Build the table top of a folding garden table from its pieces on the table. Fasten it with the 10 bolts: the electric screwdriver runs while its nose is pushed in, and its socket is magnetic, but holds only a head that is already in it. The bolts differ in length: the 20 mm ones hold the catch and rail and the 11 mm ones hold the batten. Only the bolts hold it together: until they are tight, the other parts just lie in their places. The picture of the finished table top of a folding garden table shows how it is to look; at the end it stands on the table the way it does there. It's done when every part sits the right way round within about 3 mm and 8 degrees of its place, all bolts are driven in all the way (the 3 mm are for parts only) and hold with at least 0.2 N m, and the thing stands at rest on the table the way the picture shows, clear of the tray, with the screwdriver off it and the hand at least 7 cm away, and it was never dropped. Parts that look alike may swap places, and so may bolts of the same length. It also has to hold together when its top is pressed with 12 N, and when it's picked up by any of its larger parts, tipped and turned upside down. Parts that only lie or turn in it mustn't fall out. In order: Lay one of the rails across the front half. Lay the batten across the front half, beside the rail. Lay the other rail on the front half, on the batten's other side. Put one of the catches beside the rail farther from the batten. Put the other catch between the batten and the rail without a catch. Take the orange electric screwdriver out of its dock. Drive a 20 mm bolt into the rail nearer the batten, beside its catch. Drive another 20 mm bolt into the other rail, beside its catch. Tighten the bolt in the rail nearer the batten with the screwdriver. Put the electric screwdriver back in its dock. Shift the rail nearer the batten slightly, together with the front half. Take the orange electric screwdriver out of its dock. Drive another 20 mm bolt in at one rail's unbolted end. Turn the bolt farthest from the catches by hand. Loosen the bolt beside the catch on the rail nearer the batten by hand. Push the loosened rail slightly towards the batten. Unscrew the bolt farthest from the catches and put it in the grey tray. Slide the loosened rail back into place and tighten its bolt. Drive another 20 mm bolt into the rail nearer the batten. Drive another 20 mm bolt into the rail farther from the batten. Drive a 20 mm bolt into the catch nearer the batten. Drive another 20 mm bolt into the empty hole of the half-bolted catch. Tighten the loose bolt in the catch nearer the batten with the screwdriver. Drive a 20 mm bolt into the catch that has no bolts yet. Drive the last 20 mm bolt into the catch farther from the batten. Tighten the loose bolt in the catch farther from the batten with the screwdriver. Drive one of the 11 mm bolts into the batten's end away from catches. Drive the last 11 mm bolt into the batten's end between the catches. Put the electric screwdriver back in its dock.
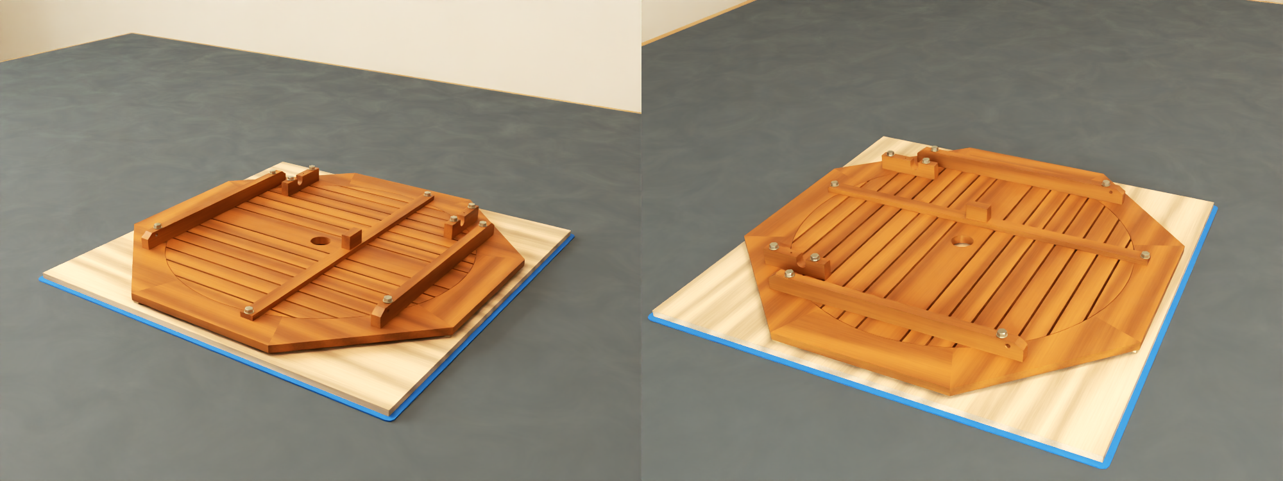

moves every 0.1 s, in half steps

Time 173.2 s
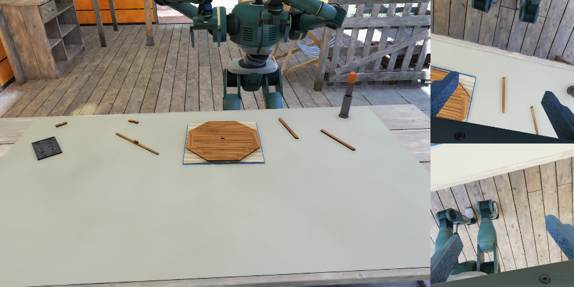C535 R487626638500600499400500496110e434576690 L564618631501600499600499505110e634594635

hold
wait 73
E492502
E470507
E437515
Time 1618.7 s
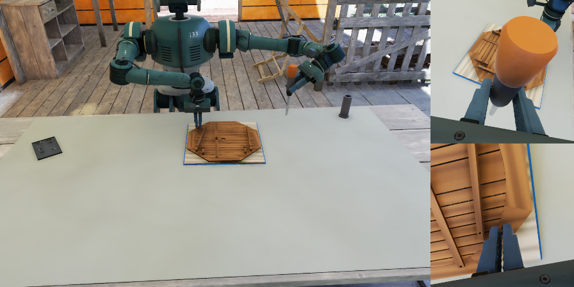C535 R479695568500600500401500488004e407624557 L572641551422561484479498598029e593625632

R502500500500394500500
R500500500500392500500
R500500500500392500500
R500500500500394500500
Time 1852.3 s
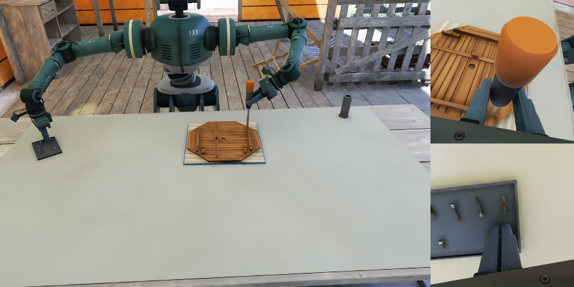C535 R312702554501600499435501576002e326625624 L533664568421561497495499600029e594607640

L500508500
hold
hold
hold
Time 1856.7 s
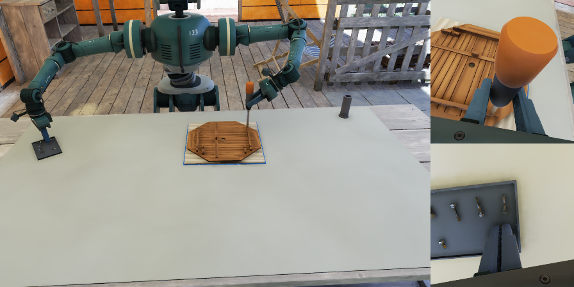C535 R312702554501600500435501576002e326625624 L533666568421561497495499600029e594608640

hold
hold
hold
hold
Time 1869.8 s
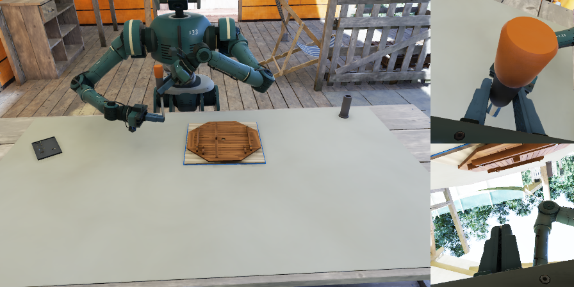C535 R447669541599511487513500599002e344659605 L445635539423561484479499598029e548641573

R500504500
R500506502
R500506502
hold
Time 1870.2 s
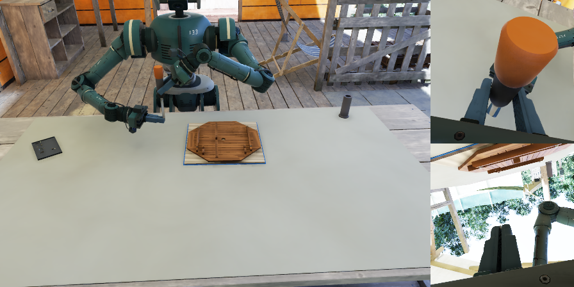C535 R447670541599511487513500599002e345659606 L445636539423562485479498598029e548642573

R500502500
hold
hold
Re523542521
hold
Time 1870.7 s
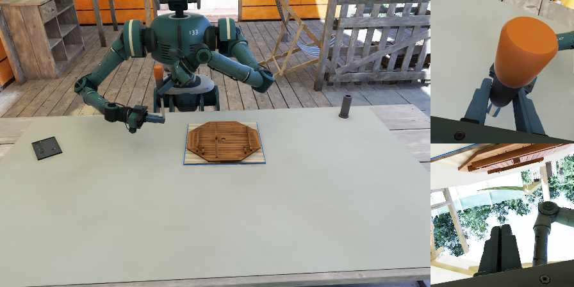C535 R447670541599511487513500599002e347663607 L445636539423562485479498598029e548642573

hold
hold
hold
L500498500498500500500
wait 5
R500500500500500500514
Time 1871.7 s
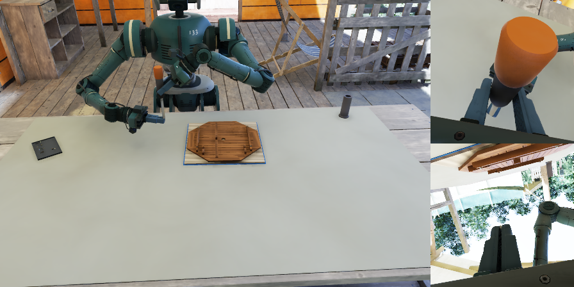C535 R447670541599511487513500599002e348665608 L444636539423562484479499598029e548642573

R500500500500500500510
hold
hold
R496500502
R490498502
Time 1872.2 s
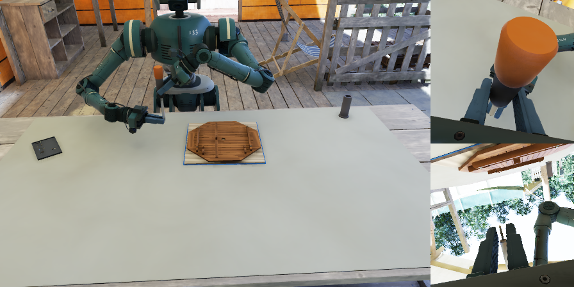C535 R447670541599511487513500599012e347665608 L444636539423562484479499598029e548642573

R474498503502500502500
R454498504506500504500
R434500505516502511500
R418502504525506515500
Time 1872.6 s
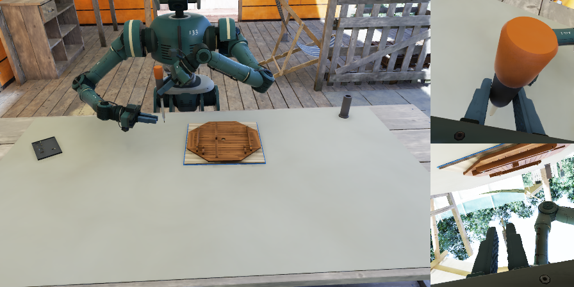C535 R437670542598515487514495599012e342659611 L444636539423562484479499598029e548642573

R410506504531510521500 L506500498
R406510500537512524500 L514502495
R402512497541516526500 L529506485
R400512497541520526500 L547512476
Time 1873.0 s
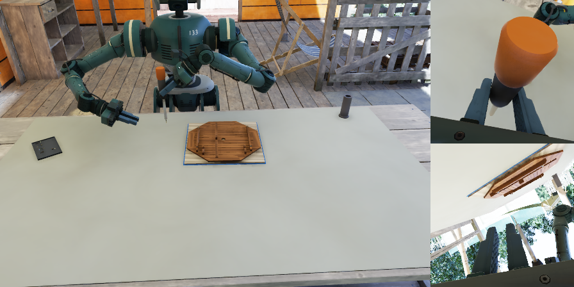C535 R417672542592536485527472592012e331643616 L448637538423562484479499598029e550642574

R398514497541522526500 L564514467
R400518495543526526500 L574514459
R400516493543530528500 L578512456
R396514495541532528500 L580514454
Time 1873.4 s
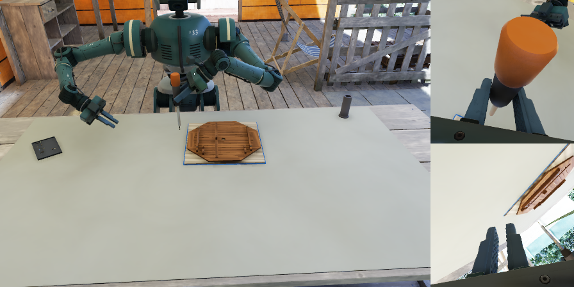C535 R395675541579559483551453572012e327629620 L463640529423562484479499598029e558643580

R394514497541536526500 L578518456
R394516497539540526500 L572524459
R396516497537542526500 L564534465500498500500
R400516497535544524500 L551542470
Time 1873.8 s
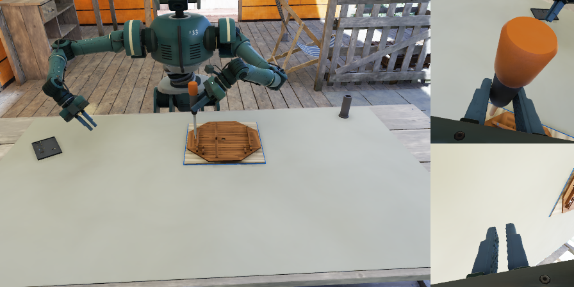C535 R372678540561577482577449538012e325622623 L479646520423562484479499598029e564645585

R404516497533544524500 L535544480
R408516498533546524500 L521540489
R408516498531548523500 L510532496
R408518498527550523500 L504520498
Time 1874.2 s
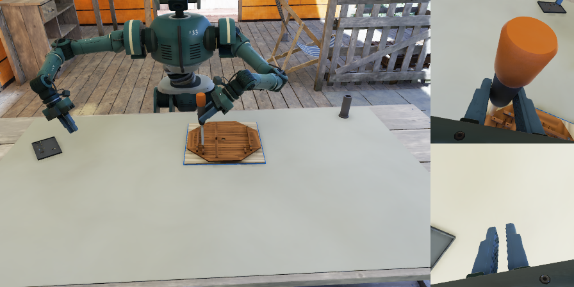C535 R351682540540590485591459496012e325622622 L484655517423561483478499598029e565648587

R410518498525552521500 L500508500
R412520498525552521500
R414520498523552521500
R414520498519552523500
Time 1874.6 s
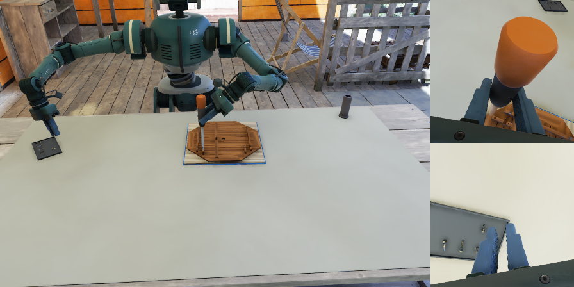C535 R331686539520598491586478455012e326626619 L484656517423562483478499598029e565648588

R422524498517552523500
R434532499515550519500
R450538500513540517500
R466538500509526512500
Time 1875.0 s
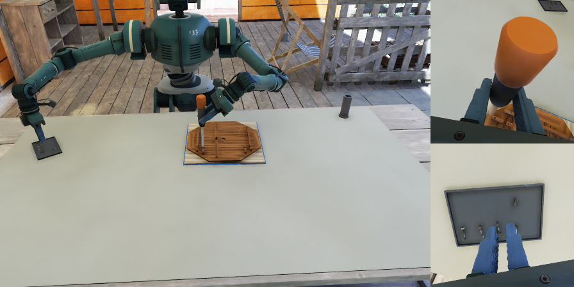C535 R316692539504600499566496425012e329631613 L484656517423562483478499598029e565648588

R482530501504514506500
R494520500500506504500
R500510500500502502500
hold
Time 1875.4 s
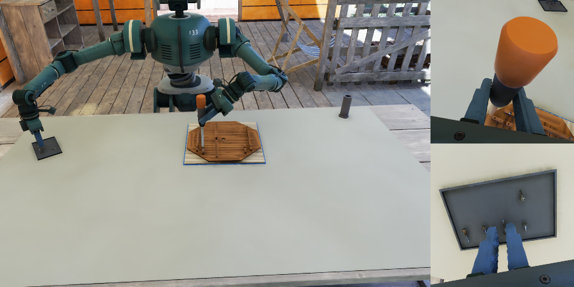C535 R314697539501600500561500421012e329633612 L484656517423562483478499598029e565648588

hold
hold
hold
hold
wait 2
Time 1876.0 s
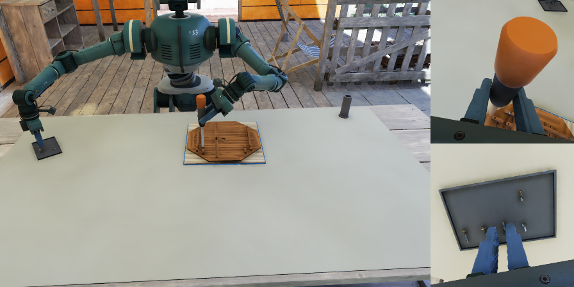C535 R314697539501600500561500421012e329633612 L484656517423562483478499598029e565648588

hold
hold
hold
hold
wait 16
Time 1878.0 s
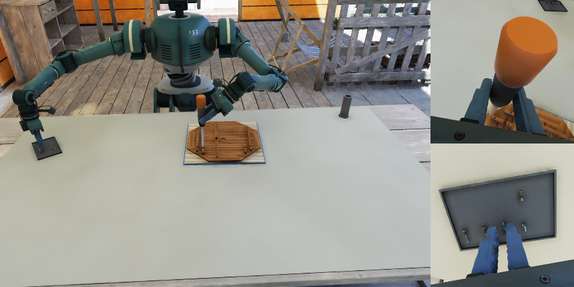C535 R314697539501600500561500421012e329633612 L484656517423562483478499598029e565648588

hold
hold
hold
hold
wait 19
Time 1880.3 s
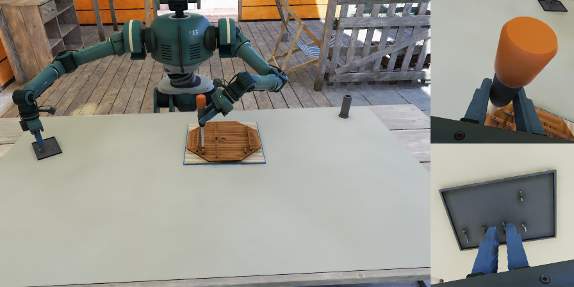C535 R314697539501600500561500421012e329633612 L484656517423562483478499598029e565648588

hold
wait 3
R500502500
R502506500 L500502504
R502508500 L500504508
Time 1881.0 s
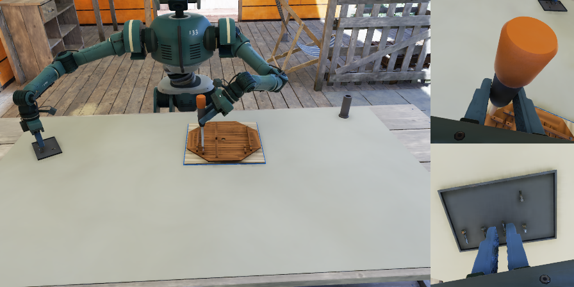C535 R314698539501600500561500421012e330633612 L484656518423562483478499598029e565648588

R502508498 L500504510
R500510498 L500504510
R500510500 L498504508
R500510500500500502500 L498504508
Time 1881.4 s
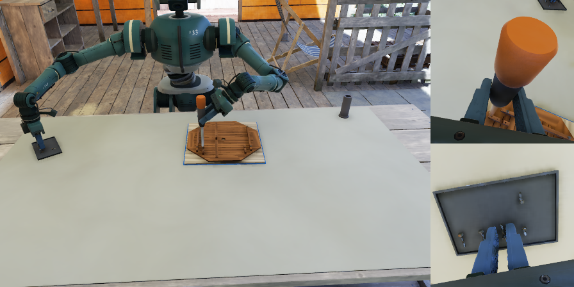C535 R314700538501600500561500421012e330634611 L484658519423562483478499598029e566649589

R500510500 L500504506
R502508500 L502504502
R500508500
R500508500
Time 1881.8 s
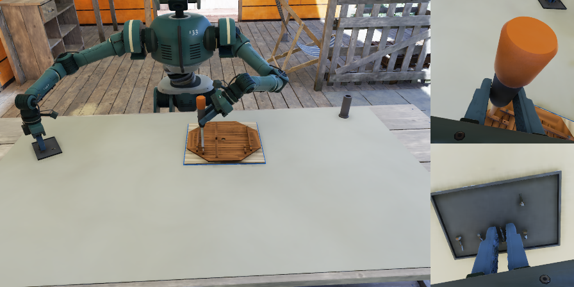C535 R315702538500600500561500421012e330635611 L484658520423562483478499598029e566649590

R500510502
R500508500
R500500500
hold
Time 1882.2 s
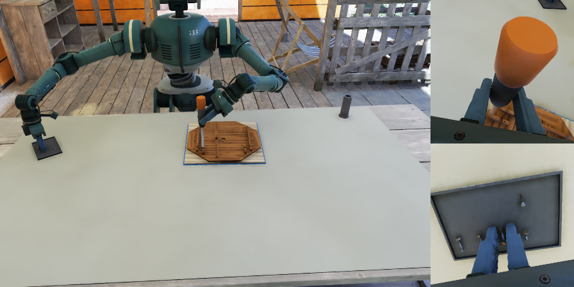C535 R315702538500600500561500421012e330635611 L484659520423562483478499598029e566649590

hold
hold
hold
R500500500500500500488
hold
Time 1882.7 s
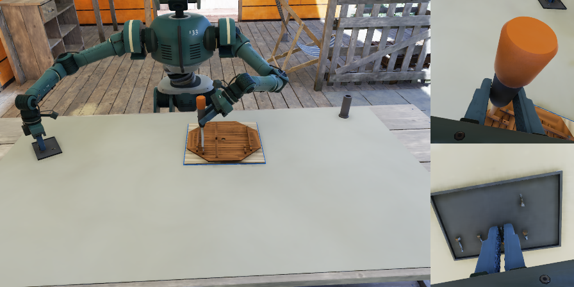C535 R315702538500600500561500421003e330635611 L484658520423562483478499598029e566649590

hold
hold
hold
hold
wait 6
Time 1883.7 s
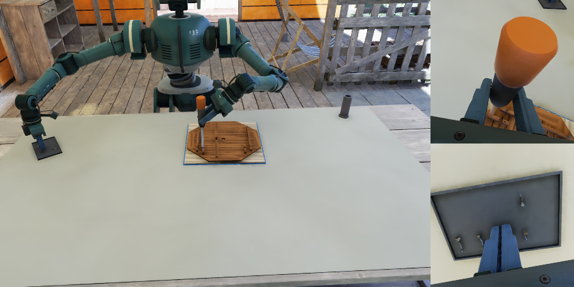C535 R315702538500600500561500421002e330635611 L484658520423562483478499598029e566649590

hold
hold
hold
hold
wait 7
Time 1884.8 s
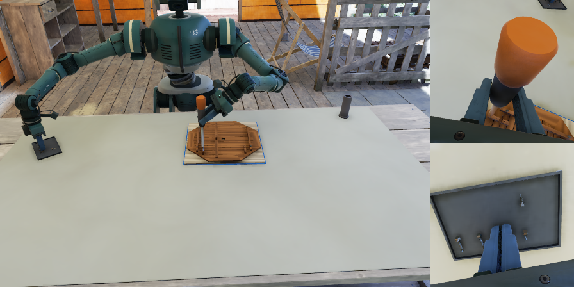C535 R315702538500600500561500421002e330635611 L484658520423562483478499598029e566649590

hold
hold
hold
hold
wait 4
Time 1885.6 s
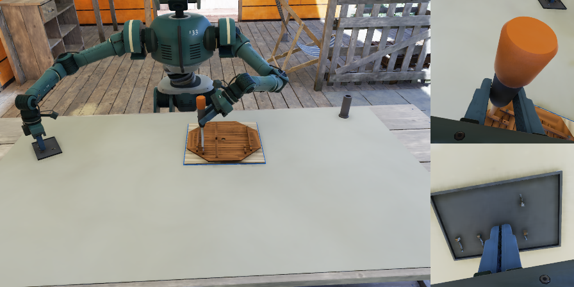C535 R315702538500600500561500421002e330635611 L484658520423562483478499598029e566649590

hold
hold
hold
hold
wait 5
